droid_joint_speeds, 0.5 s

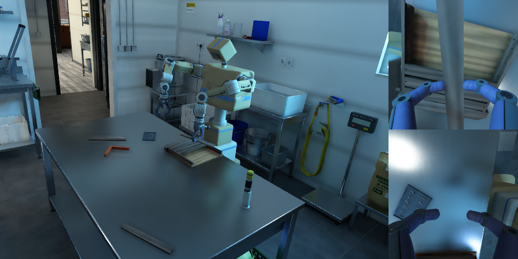R joints 105 19 -118 86 -67 14 -20, 442 -203 133, 1 1 -100, -100 4 -1, 44, tips 0 -30 130, 0 30 130. L joints 100 24 -122 71 -63 19 -23, 477 279 103, -1 -5 -100, 95 32 -3, 26, tips 0 22 129, 0 -20 130. Torso joints 498. Base. Camera 1642 1632 894, -60 -71 -37, -78 62 7

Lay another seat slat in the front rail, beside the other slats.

[0.00, 0.00, 0.00, 0.00, 0.00, 0.00, 0.00, 0.65, 0.000, 0.000, 0.000, 0.000, 0.000, 0.000, -0.13, 0.12, 0.18, -0.07, -0.02, -0.01, 0.48, 0.91, 0.000, 0.000, 0.000, 0.000, 0.000, 0.000, 0.000, 0.000, 0.000, 0.000]
